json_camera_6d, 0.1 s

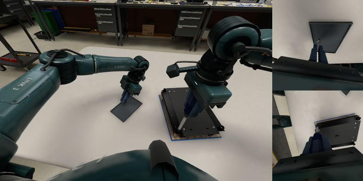R 170 56 347, 1 71 70, -9 -70 71, 29. L -66 51 587, -41 81 42, 57 59 -58, 6. Base. Head 10 45. Camera 1247, 0 -71 -71
{"right": {"position": [0.170, 0.056, 0.347], "rotation": [-0.996, 0.066, -0.056, -0.086, -0.699, 0.710], "gripper": 0.029}, "left": {"position": [-0.066, 0.051, 0.587], "rotation": [0.715, -0.001, 0.699, 0.566, 0.589, -0.577], "gripper": 0.006}, "base": [0.000, 0.000, 0.000], "head": [0.174, 0.785]}

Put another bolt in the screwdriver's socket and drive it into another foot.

{"right": {"position": [0.170, 0.055, 0.348], "rotation": [-0.996, 0.067, -0.054, -0.085, -0.697, 0.712], "gripper": 0.000}, "left": {"position": [-0.066, 0.051, 0.587], "rotation": [0.715, -0.001, 0.699, 0.566, 0.589, -0.577], "gripper": 0.008}, "base": [0.000, 0.000, 0.000], "head": [0.174, 0.785]}
